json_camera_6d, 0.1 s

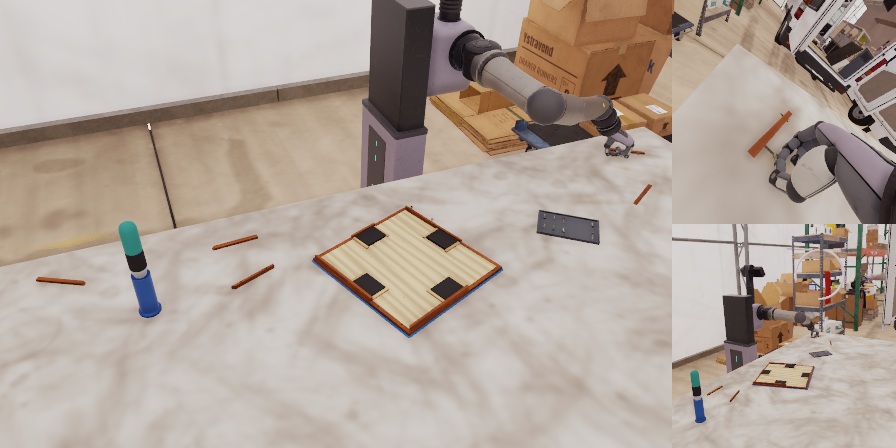R 832 -200 1752, 2 71 71, 99 8 -10, 0, tips 14 33 91, 16 44 92, 5 37 62, -8 34 55. Base. Camera 914, 0 -79 -61
{"arm": {"position": [0.832, -0.200, 1.752], "rotation": [0.130, -0.701, 0.701, 0.991, 0.080, -0.104], "gripper": 0.000, "thumb": [0.014, 0.033, 0.091], "index": [0.016, 0.044, 0.092], "middle": [0.005, 0.037, 0.062], "ring": [-0.008, 0.034, 0.055]}, "base": [0.000, 0.000, 0.000]}

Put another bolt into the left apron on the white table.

{"arm": {"position": [0.833, -0.201, 1.752], "rotation": [0.130, -0.701, 0.701, 0.991, 0.080, -0.104], "gripper": 0.000, "thumb": [0.014, 0.035, 0.089], "index": [0.016, 0.041, 0.091], "middle": [0.005, 0.037, 0.062], "ring": [-0.008, 0.034, 0.054]}, "base": [0.000, 0.000, 0.000]}
